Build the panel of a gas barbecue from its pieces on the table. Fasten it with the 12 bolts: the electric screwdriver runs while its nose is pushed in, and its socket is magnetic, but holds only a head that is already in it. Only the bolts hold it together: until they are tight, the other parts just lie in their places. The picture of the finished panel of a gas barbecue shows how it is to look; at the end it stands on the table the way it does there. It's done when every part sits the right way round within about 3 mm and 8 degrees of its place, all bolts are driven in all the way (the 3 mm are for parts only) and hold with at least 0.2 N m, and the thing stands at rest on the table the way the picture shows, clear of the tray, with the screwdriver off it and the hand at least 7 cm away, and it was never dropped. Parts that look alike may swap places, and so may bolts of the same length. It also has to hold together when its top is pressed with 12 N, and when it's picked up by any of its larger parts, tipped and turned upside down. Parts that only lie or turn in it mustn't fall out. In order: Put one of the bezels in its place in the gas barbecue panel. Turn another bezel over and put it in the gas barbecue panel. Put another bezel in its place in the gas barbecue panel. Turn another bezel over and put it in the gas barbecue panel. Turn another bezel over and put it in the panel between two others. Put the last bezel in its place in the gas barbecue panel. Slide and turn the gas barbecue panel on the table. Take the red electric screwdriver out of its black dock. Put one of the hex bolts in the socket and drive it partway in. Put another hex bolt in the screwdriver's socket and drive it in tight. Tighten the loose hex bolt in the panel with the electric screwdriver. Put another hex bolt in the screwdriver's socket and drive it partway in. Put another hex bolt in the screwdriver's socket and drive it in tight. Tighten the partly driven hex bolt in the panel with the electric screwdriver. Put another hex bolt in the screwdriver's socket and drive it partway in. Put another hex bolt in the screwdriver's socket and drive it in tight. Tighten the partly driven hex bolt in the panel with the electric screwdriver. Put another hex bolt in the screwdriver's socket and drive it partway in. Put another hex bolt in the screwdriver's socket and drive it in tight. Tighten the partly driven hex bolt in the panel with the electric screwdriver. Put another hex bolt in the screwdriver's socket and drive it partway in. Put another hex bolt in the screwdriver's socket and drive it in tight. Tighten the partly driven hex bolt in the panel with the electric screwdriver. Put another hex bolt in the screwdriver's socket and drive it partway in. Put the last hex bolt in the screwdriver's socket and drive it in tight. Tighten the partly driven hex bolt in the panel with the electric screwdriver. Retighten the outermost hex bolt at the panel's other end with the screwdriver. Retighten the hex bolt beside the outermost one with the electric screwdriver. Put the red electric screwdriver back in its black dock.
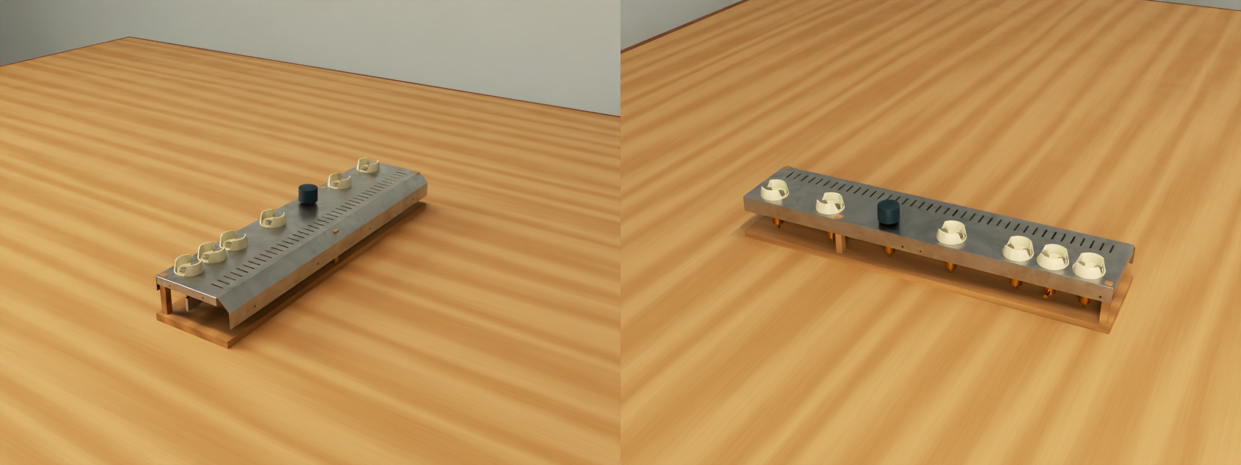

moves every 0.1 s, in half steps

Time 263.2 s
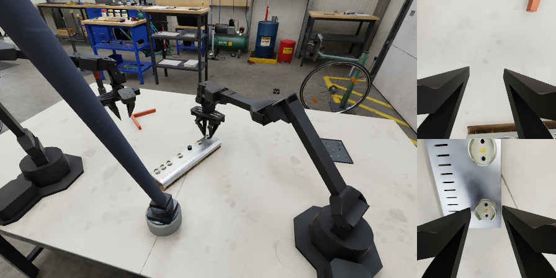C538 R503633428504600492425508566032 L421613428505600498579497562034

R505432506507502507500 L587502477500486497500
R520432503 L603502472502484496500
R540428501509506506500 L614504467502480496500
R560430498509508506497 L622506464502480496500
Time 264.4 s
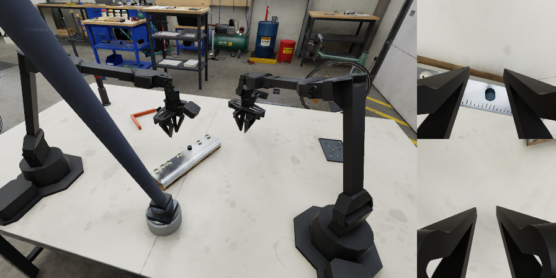C538 R541623423501600494436505576020 L472620411505600497550500586034

R634480485510516503497 L591512472499486498500
R635480482510516503500 L574512476500488497500
R636482481510516503497 L553510484
R638482482510514500500 L536508492501496494500
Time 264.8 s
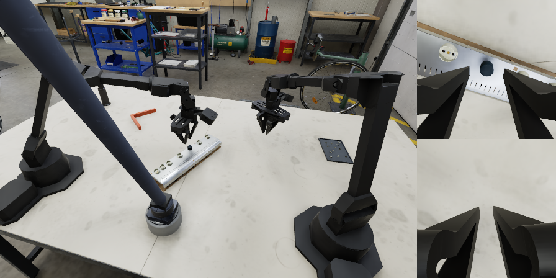C538 R562623419500600496442503582014 L484624407505600497544501590034

R639484484510514500497 L522502496
R637486485510516500500 L516496501501498494500
R638486487510516500500
R638484487510516500500
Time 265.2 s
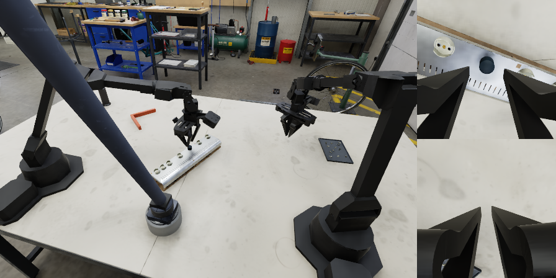C538 R581624416499600497448502585011 L486626406504600497543501590034

R637484488509514499500
R636488486509514499500
R636498484506514498503
R636510481506516498500
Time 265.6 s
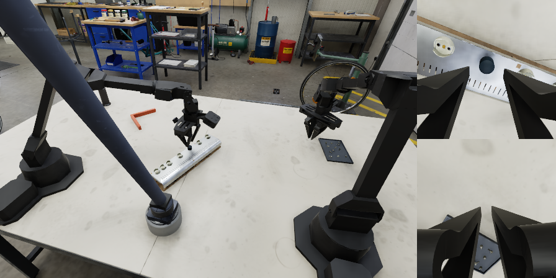C538 R605625413499600499455501589013 L486626406504600497543501590034

R634518480503516498497
R626526483503514498500
R612530488503512498500
R599526498508510497500
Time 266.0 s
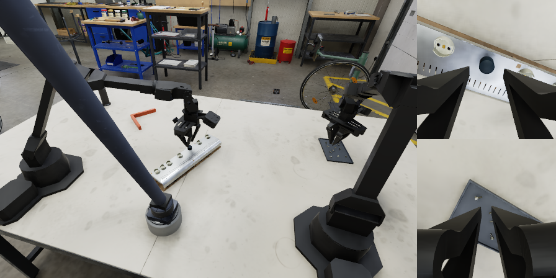C538 R625629409500600499463500593010 L486626406504600497543501590034

R580522504508508497500 L510484500
R559522507
R535520504503504498500
R515518504
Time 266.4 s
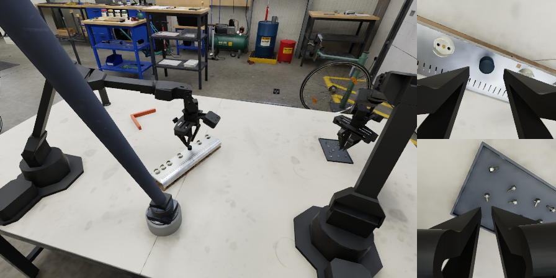C538 R635635408500600501466499594010 L486626406504600497543501590034

R505510504
R502504503
hold
hold
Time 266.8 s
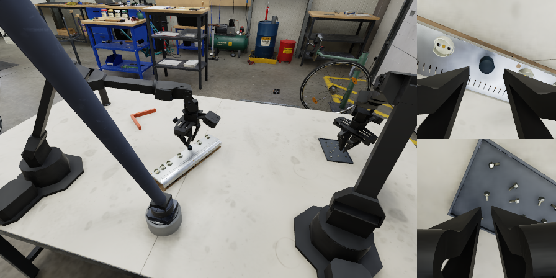C538 R636636408501600501466499594010 L486626406504600497543501590034

hold
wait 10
L508492501501500494497
L505506504500498497500
L504518505500498500497
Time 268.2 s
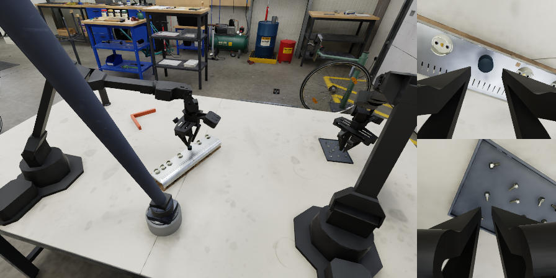C538 R636636408501600501466499594010 L486627406505600497543500590029

L500526503500498500497
L501524504
L502514503
L502506503
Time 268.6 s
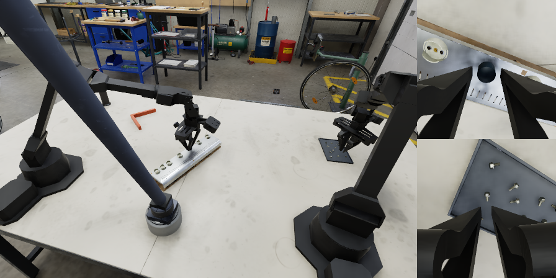C538 R636636408501600501466499594010 L486632406504600497543501590028

hold
hold
hold
hold
L502494503499500498472
